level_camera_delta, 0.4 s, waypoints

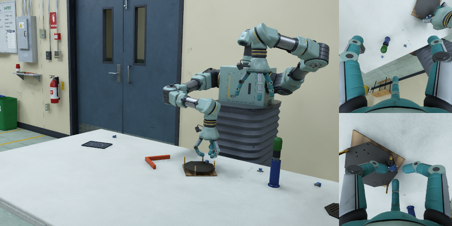R 199 485 1501, 0 100 0, 100 0 8, 36, tips 0 -26 132, 22 12 133, -22 13 133. L 357 160 1326, 0 100 0, -81 0 58, 142, tips 0 82 147, 71 -41 147, -71 -41 147. Base. Camera 538, 1 18 98, 100 -3 0

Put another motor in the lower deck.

R501482500500500500499t500500500i500500500m500500500 L500500500
